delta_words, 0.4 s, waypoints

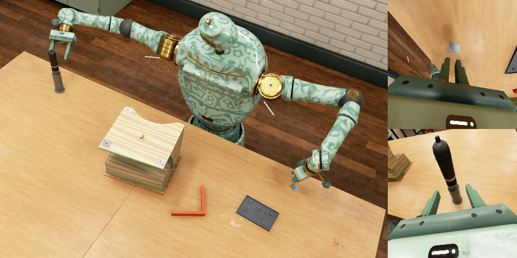R -525 1282 1523, -11 47 -88, -99 -1 13, 62. L 542 1385 970, -13 96 24, -88 0 -47, 13. Camera 1442, 6 75 66, 100 -8 0

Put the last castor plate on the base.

R right 0 tipaway 0 L right 1 down 41 near 2 tipaway 0
